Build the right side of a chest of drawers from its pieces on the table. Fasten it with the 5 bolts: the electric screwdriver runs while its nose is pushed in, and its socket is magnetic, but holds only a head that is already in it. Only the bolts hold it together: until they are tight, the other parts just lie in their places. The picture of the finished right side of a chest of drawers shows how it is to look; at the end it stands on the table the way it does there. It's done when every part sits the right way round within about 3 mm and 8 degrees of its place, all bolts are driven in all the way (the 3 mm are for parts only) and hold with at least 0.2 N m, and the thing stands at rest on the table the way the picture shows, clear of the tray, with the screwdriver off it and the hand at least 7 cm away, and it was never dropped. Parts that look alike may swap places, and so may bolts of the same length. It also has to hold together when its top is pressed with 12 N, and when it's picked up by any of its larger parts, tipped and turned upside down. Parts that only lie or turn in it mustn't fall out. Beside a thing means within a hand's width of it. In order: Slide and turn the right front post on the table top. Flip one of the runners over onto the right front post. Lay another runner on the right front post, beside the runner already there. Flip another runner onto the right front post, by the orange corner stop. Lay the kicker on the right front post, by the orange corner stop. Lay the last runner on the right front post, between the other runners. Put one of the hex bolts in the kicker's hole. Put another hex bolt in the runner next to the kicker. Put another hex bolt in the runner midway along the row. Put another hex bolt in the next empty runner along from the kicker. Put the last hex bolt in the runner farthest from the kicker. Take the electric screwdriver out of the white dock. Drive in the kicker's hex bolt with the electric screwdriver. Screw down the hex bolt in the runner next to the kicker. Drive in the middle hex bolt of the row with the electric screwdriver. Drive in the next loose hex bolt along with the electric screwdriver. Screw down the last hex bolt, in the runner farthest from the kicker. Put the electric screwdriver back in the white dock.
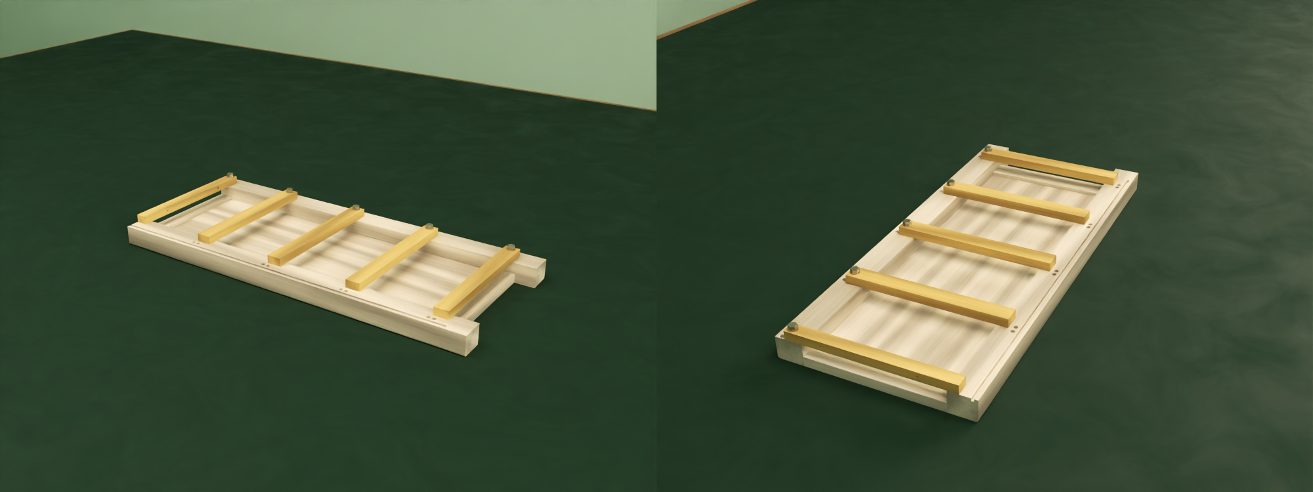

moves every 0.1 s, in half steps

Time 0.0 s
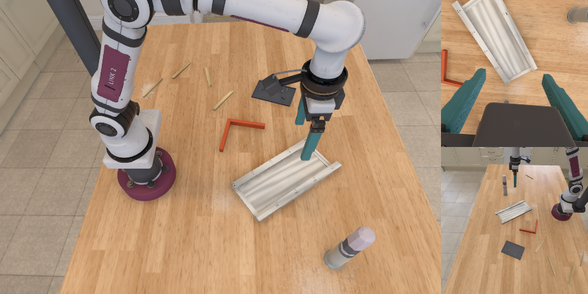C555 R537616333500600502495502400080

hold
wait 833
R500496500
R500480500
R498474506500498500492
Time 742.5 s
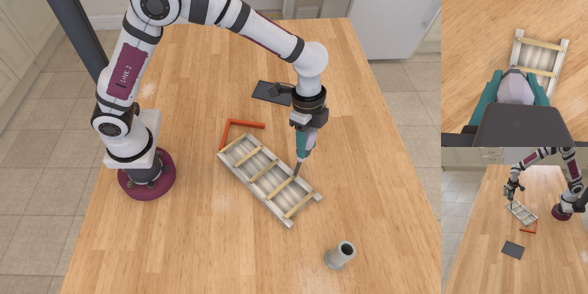C555 R546643343516598486429501430033

R500506500
R500508500
R500508500
hold
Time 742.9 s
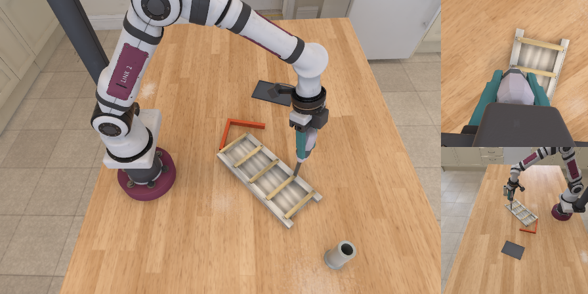C555 R546643343516598486429501430033

R500506500
hold
hold
hold
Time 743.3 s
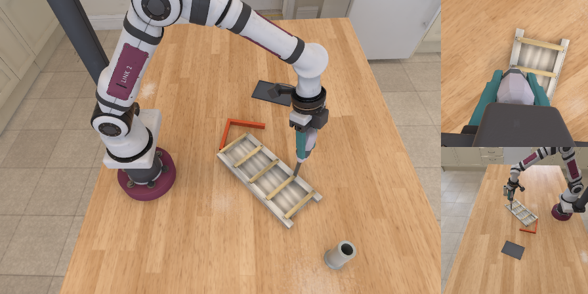C555 R546643343516598486429501430033

hold
R500506500
hold
R500506500
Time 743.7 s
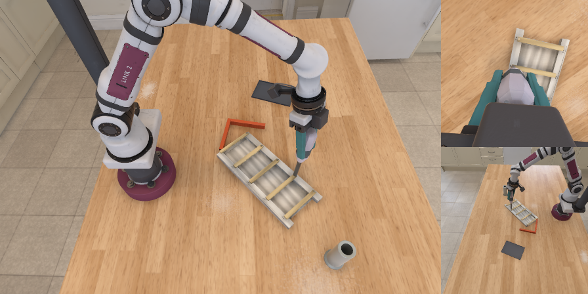C555 R546643343516598486429501430033

R500508500
hold
hold
hold
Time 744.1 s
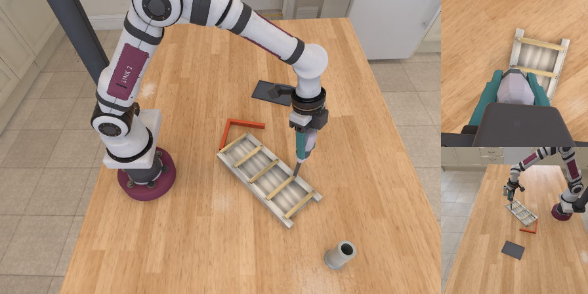C555 R546644343516598486429501430033

hold
hold
hold
R500506500
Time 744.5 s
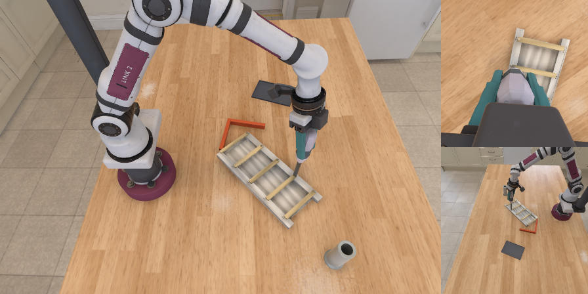C555 R546644343516598486429501430033

hold
hold
R500506500
hold
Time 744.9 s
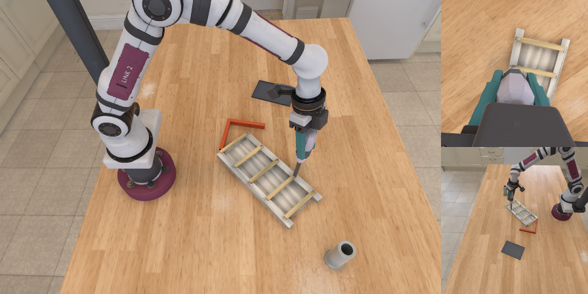C555 R547644343516598486429501430033

hold
R500506500
hold
R498506500
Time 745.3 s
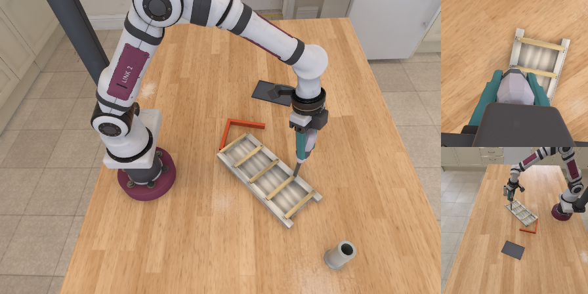C555 R547644343516598486429501430033

hold
R500506500
hold
hold
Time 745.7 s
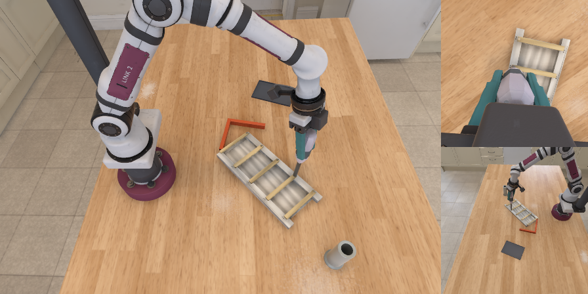C555 R546644343516598486429501430033

R500506500
R500508500
hold
hold
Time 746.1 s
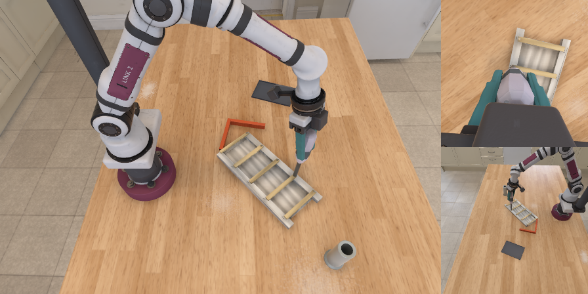C555 R547645343516598486429501429033

hold
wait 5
R500504500
R500500500
R500498500
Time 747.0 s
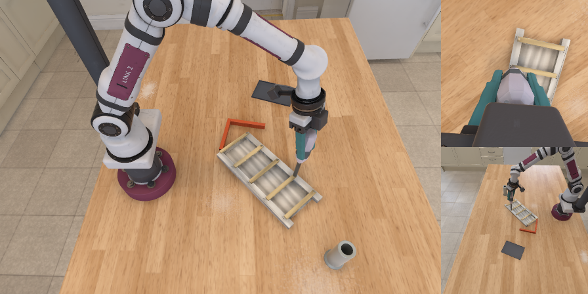C555 R547644343516598486429501430033

R500498500
R498496500
R496498496504500498500
R494498490508500494500
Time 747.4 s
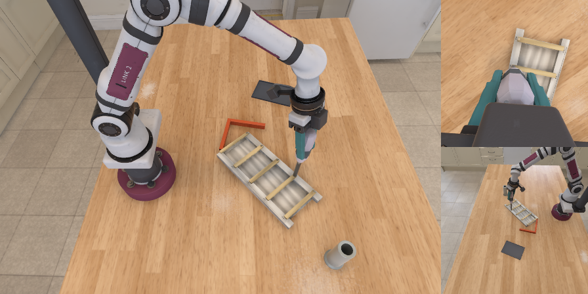C555 R546644343517598487429502429033

R490500484514500492500
R488500480518500490500
R484502478520500488500
R484504478518500490500
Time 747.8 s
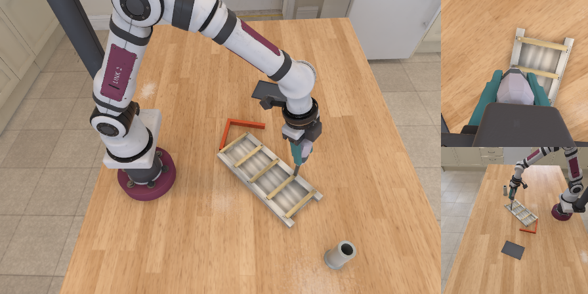C555 R544644339525597500430518431033

R484504478516500490500
R482506478516500490500
R482506476516502490500
R484506476516500492500
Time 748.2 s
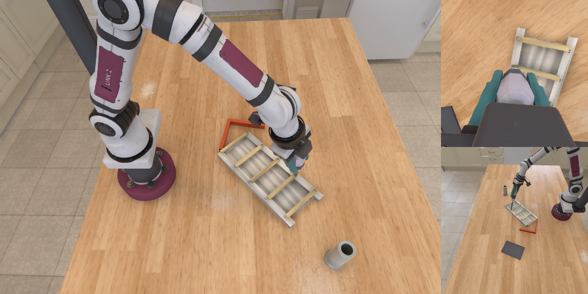C555 R541645335534593513433534434033

R486506480514500494500
R490498486510500494500
R496482492
R508464494500500504500
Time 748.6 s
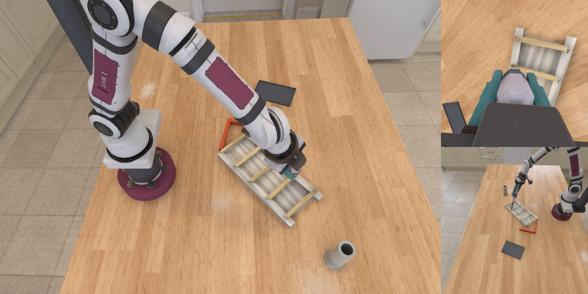C555 R539644331538590520434541437033

R534454490492500514500
R556454484482502520500
R566462484472506522500
R564468490466510520500
